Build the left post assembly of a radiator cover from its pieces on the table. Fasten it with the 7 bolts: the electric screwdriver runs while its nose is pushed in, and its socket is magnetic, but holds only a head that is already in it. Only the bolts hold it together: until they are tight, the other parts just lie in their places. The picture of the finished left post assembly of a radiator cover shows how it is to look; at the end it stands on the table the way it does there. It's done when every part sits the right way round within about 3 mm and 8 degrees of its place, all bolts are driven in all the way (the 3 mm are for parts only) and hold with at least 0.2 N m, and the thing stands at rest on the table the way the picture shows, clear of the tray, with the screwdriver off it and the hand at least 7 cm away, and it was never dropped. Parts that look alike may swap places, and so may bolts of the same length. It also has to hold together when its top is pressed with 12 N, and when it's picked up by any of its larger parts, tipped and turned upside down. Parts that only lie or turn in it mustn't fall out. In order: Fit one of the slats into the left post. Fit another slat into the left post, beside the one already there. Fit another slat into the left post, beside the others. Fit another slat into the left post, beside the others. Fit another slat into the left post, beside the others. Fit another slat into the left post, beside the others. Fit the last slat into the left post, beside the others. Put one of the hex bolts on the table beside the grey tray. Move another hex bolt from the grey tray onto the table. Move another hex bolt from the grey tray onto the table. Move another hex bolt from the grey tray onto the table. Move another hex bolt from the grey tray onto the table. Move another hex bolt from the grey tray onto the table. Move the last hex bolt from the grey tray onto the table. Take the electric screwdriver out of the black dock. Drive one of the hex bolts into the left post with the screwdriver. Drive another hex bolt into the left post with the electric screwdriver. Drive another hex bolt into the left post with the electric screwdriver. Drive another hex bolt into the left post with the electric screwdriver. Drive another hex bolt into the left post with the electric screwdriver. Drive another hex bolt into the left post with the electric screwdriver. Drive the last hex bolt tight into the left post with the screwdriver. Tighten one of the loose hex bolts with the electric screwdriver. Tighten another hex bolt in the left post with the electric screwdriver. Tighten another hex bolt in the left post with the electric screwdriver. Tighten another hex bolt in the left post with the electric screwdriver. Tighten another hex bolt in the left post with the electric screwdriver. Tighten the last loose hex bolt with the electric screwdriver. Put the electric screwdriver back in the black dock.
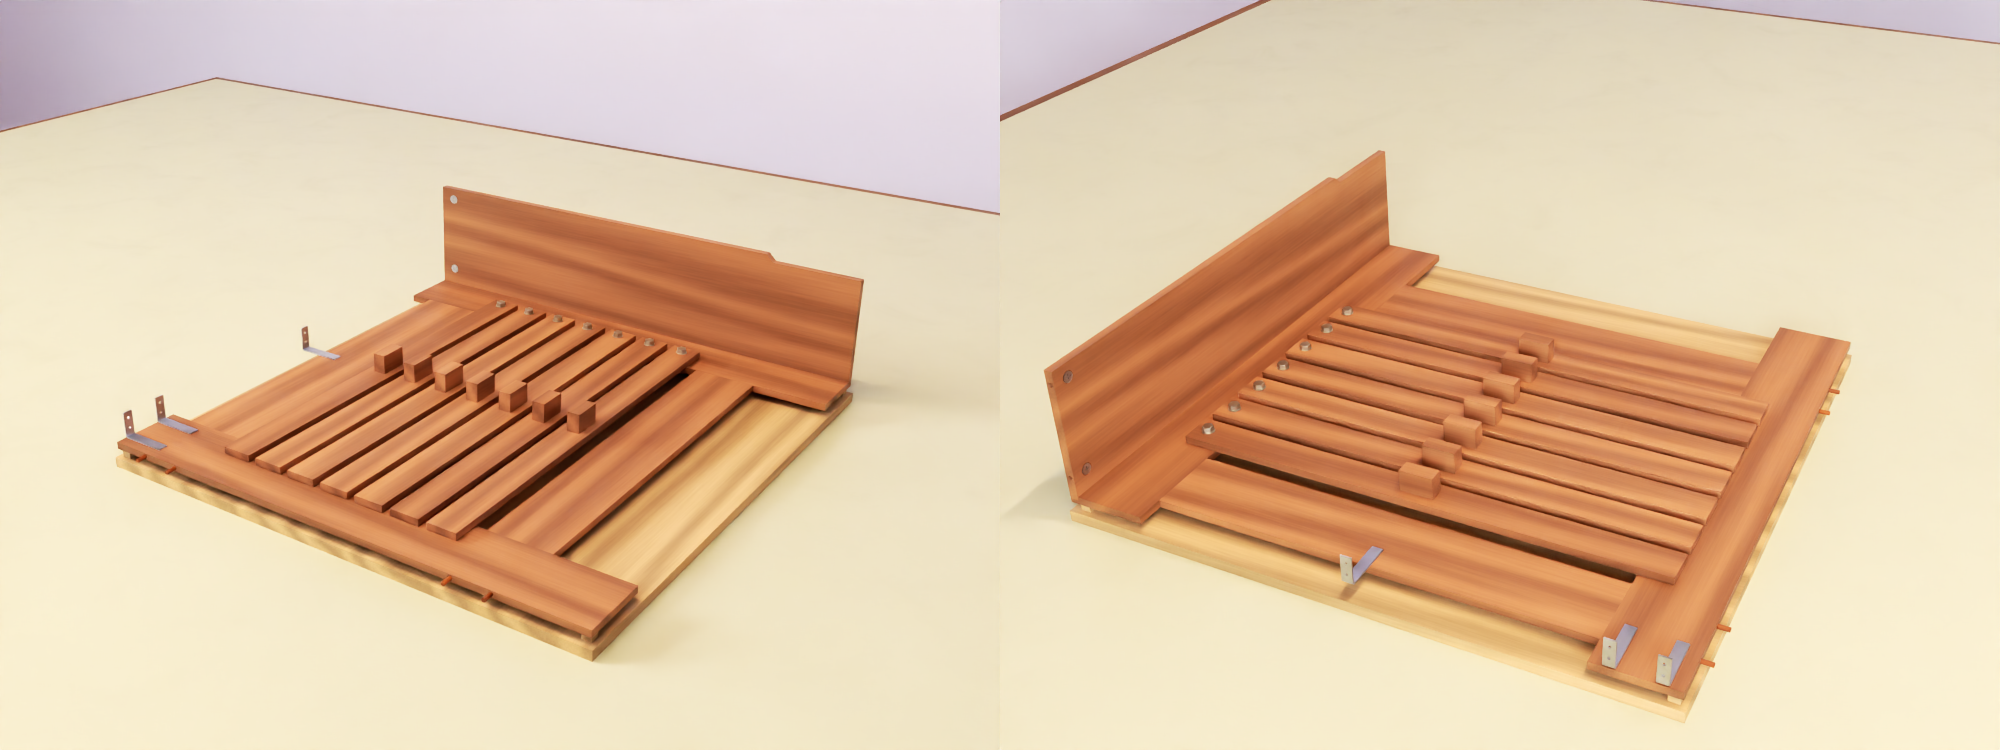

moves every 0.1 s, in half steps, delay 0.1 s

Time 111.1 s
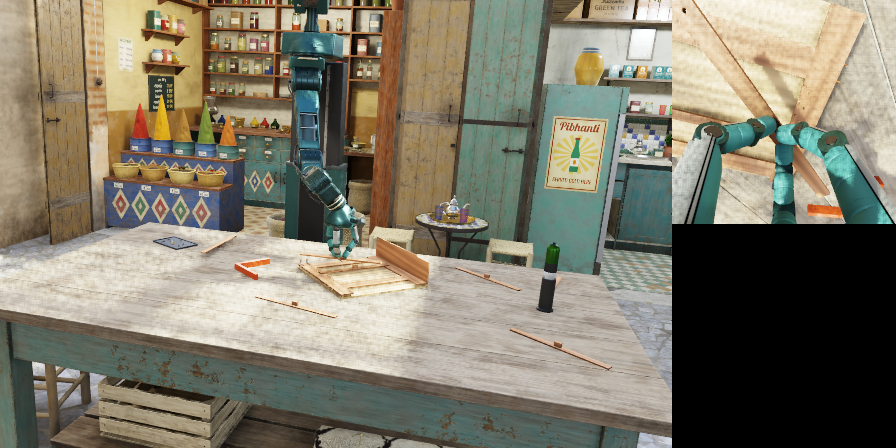C513 R513626684502600503405503469006t500482651i500500649m486508651e483564742

R549512541496450498500i496497497m510490493
R541516537496450500500i496497497m510490494
R533520536496454502500t499510496i496497497m510490494
R525526536498458500500i496497497m509490494
R518528533498462500500i496497497m510490493
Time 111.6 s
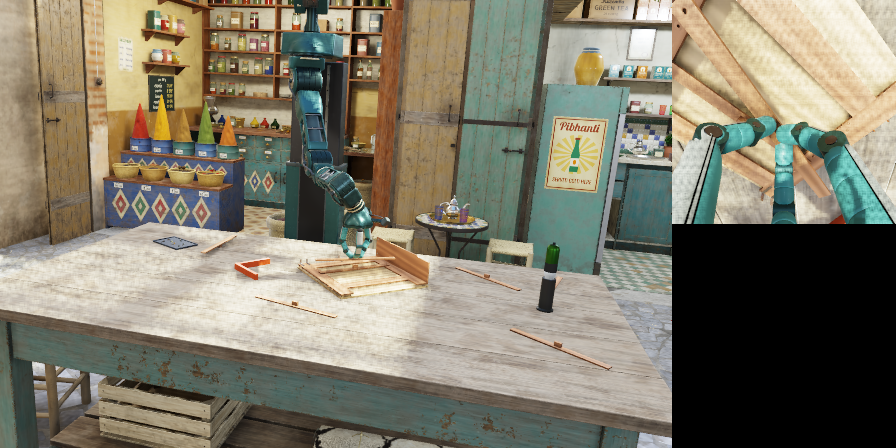C513 R524630695501600499428500430006t500482651i500500649m486508651e490564745

R514530529498468500500i496497497m510490493
R512532521500478500500i497497497m510490493
R505530512500488500500i497497498m510490494
R502520504i497497498m510490493
Ri497497498m510490493
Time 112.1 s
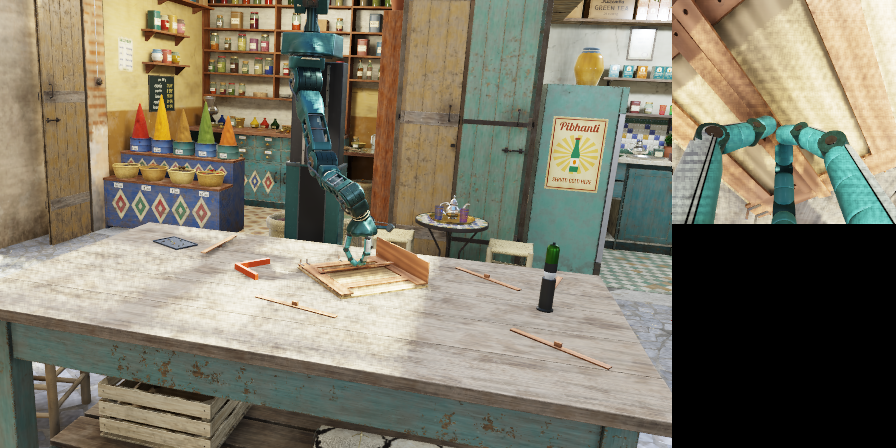C513 R527638700501600499445500417006t500482652i500500648m486508651e492564746

R500502500500500500500i497497498m510489493
Ri497497498m510489493
Ri497497498m509489493
Ri497497498m509489493
Ri498497498m509489493
Ri498497498m509489493
Ri498497498m509489493
Rt499511495i498497498m509489493
Rt499511495i498497498m509489494
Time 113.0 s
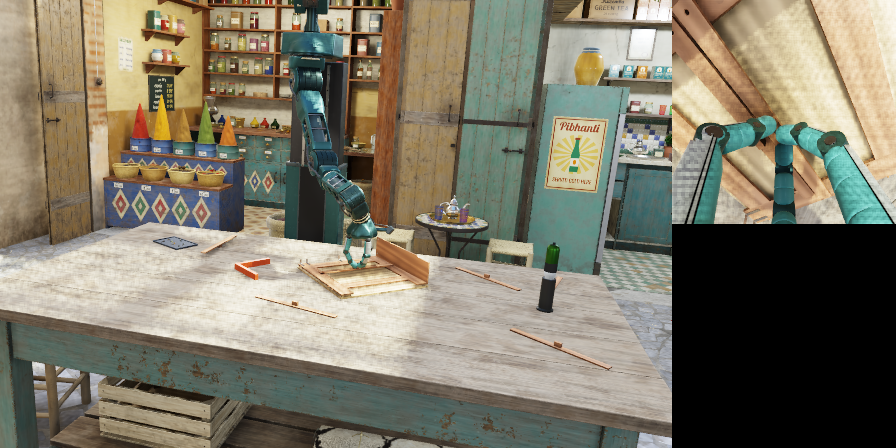C513 R527639701501600499445500416006t500482652i500500649m486508651e492564746

Ri498497498m509489493
Rt499510495i498498498m510489493
Rt499510495i498498498m510489493
Rt499510495i498498498m509489493
Rt499509496i498498499m509489494
Rt499509496i498498499m509489494
Ri498498499m509489494
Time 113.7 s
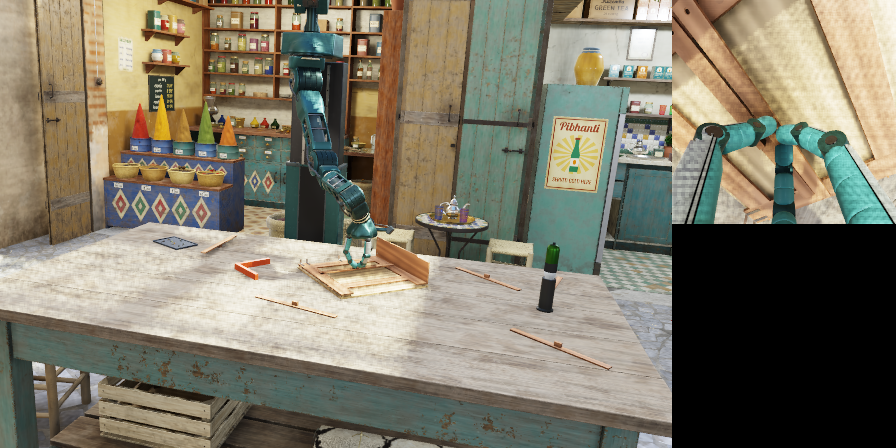C513 R527639701501600499445500416006t500482651i500500649m486508651e492564746

Rt499511495i498498498m510489493
Rt499511495i498498499m510489494
R502502498504500502500t499510495i498498498m510488493
R502506496510502501500i498498499m509489494
R500506496510502499500t499510495i498498499m510488493
R500506498t499510495i499498499m510488493
R500504500t499510495i498498498m510488493
